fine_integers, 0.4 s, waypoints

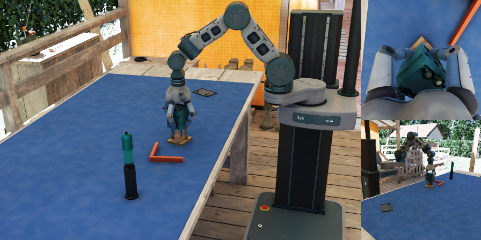R 262 -500 94, 0 0 -100, -25 -97 0, 64, tips 0 -41 158, 41 0 157, 0 43 158, -40 0 158. Base. Camera 1843 54 823, -87 -30 -40, -32 95 -3
26198,-49989,9441,-31161,3991,-13,6439,0,-4059,15751,4114,0,15750,0,4280,15779,-4013,0,15774,0,0,0

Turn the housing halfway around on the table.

26174,-49981,9328,-31167,3978,-19,6532,0,-4226,15762,4273,0,15751,0,4484,15782,-4174,0,15776,7,0,-2
